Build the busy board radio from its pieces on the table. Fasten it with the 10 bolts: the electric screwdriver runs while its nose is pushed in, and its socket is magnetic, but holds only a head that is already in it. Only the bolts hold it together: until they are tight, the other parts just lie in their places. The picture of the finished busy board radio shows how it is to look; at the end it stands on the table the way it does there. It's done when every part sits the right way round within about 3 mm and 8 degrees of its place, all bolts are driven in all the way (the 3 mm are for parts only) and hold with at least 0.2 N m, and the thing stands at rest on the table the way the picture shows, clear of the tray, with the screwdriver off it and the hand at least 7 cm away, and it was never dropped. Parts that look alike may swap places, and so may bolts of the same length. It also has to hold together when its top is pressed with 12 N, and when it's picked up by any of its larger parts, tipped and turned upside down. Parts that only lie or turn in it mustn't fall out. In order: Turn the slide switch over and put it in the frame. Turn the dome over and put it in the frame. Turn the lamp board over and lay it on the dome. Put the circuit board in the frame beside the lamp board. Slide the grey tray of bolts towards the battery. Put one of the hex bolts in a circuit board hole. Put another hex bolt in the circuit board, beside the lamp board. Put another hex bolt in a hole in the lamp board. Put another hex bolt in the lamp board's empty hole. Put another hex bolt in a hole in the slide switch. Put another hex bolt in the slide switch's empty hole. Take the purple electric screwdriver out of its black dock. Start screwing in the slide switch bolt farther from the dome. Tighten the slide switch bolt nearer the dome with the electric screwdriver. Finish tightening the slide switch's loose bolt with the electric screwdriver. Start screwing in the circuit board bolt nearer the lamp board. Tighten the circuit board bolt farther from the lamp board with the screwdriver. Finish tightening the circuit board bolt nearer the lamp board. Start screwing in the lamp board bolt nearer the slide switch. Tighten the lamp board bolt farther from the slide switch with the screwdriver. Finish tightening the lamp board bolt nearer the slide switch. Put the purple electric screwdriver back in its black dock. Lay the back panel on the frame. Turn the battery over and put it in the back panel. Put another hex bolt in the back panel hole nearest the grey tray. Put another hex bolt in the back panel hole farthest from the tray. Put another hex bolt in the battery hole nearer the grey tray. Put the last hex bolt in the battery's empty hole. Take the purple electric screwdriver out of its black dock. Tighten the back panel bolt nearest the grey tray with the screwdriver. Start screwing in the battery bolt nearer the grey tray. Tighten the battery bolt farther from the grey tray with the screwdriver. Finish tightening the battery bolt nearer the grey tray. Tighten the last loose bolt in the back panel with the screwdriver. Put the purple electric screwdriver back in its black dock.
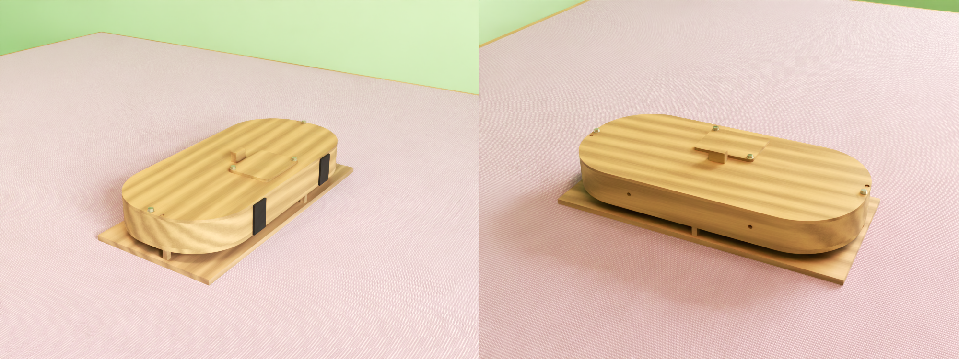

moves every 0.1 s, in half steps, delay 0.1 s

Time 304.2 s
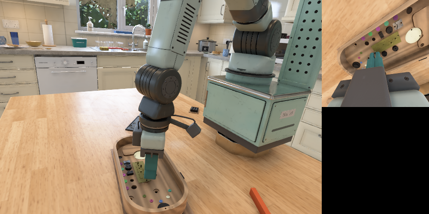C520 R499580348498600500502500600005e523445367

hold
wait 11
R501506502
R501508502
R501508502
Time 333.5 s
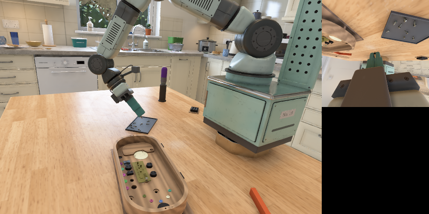C520 R488569416564575486493525597005e495459427

R500484400484428540500
R501486402484428538500
R501488402483428536500
R502492404482428534500
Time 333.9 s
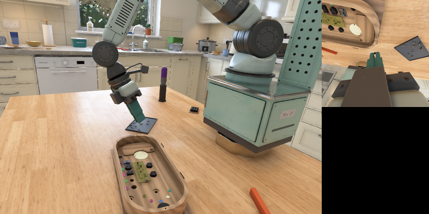C520 R488566396543590504440525576005e503445411

R502496399482426534500
R502502399482426532500
R501506402483428529500
R500516417483438525500
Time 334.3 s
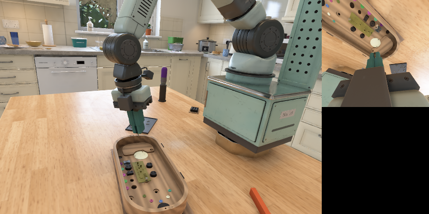C520 R489565375517598508406514531005e510438399

R500522434486448520500
R498526454490462514500
R499526475493476511500
R499524490496488506500
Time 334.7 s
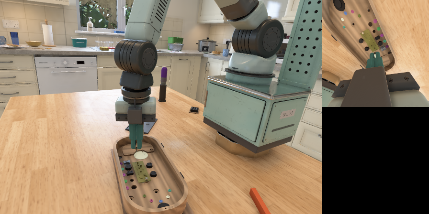C520 R488570363502600503400502497005e513439391

R500518500
R499508503
hold
hold
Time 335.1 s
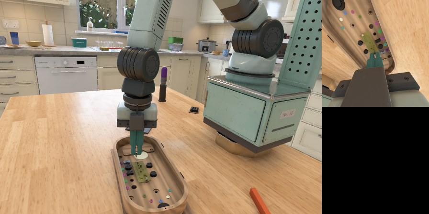C520 R488573362500600502400500493005e512441388

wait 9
R499502503
R499506504
R500510511
R500514519
R498516524
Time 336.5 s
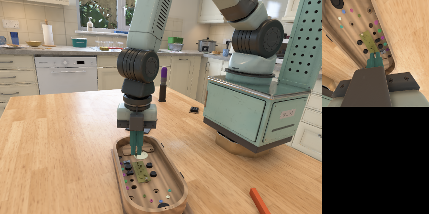C520 R488574364500600502400500493005e512442389

R498520524
R498520518
R500522511
R499518504
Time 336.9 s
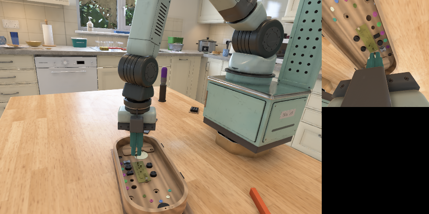C520 R488578368500600502400500493005e510444390

R500512500
R499506498
R499504498
hold
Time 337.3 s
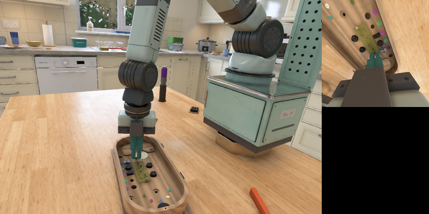C520 R488580368500600502400500493005e509446389

hold
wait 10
R500502500
R500504500
R500506500
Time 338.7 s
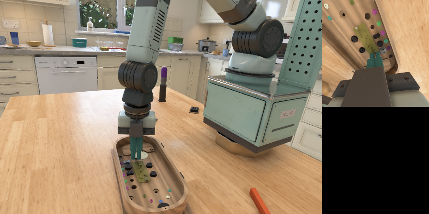C520 R488581368500600502400500493005e508446388

hold
R500506500
hold
R500504500
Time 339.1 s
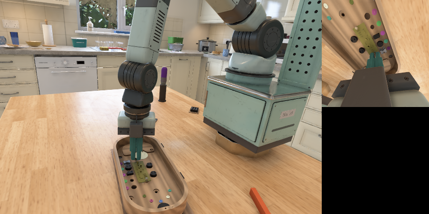C520 R488581368500600502400500493005e508446388

R499502498
R501502497
hold
R500504500489500500500
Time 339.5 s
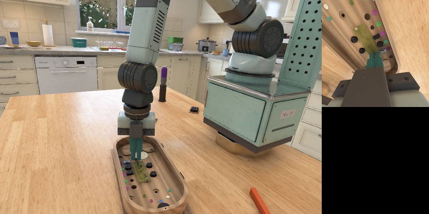C520 R488581368500600502400500493005e508446388

R501504502478500499500
R499504503472500499500
R499504503472500499500
R499504503480500499500
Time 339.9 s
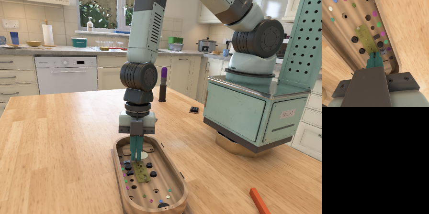C520 R488582368500599487400499493005e505447397

R500504500
hold
R501502502
R501502502
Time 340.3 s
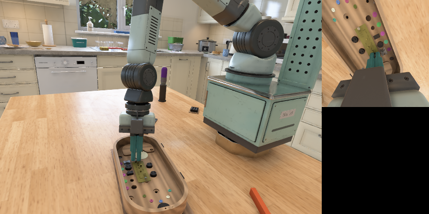C520 R488583368501598481400500493005e502449404

R500504500
hold
R500506500
hold
